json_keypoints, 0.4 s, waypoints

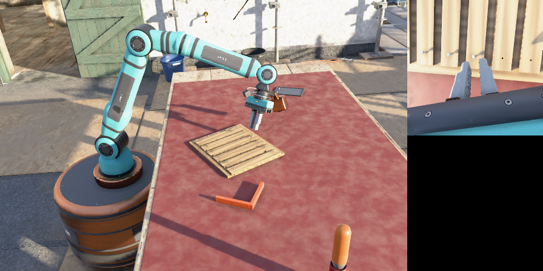R 764 -265 62, -29 -31 -91, -71 70 -1, 15. Base. Camera 610 -1668 832, -4 87 -49, 100 0 -8
{"arm": {"points": [799.7, -228.1, 170.9, 776.6, -277.0, 62.4, 752.0, -252.7, 62.1]}, "base": [0.0, 0.0, 0.000]}

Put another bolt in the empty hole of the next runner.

{"arm": {"points": [837.0, -164.2, 178.3, 803.0, -196.1, 66.4, 791.7, -163.4, 65.8]}, "base": [0.0, 0.1, 0.000]}
